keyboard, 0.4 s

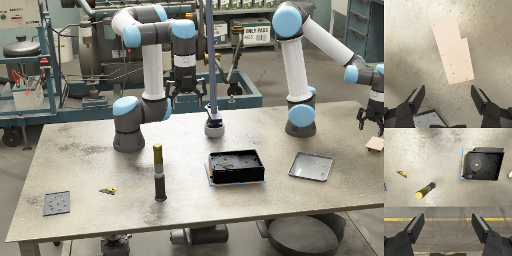R -36 662 1610, 1 100 0, 99 0 14, 85. L 769 946 1941, -11 99 -4, 67 4 -74, 83. Camera 1045, -1 43 90, 100 3 0

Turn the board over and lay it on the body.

L> d48 f9 w32 q13 j1
